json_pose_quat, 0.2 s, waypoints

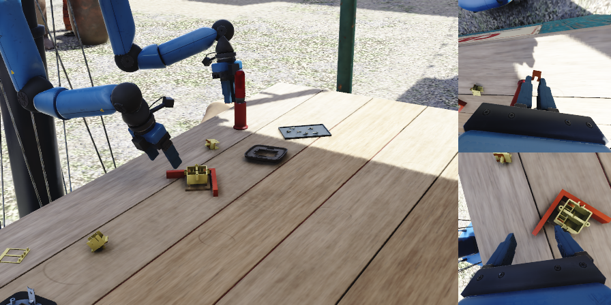R 527 -104 63, 8 47 -88, 99 -17 1, 79. L 431 378 71, 22 -16 -96, 32 94 -9, 15. Base. Camera 1517 -1319 740, -50 77 -39, 84 54 -2
{"right": {"position": [0.527, -0.104, 0.063], "rotation": [0.158, -0.739, -0.626, -0.191], "gripper": 0.079}, "left": {"position": [0.431, 0.378, 0.071], "rotation": [0.124, 0.157, 0.978, -0.064], "gripper": 0.015}, "base": [0.000, 0.000, 0.000]}

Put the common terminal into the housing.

{"right": {"position": [0.525, -0.105, 0.061], "rotation": [0.163, -0.742, -0.620, -0.197]}, "left": {"position": [0.431, 0.325, 0.073], "rotation": [0.153, 0.190, 0.966, -0.081], "gripper": 0.000}}
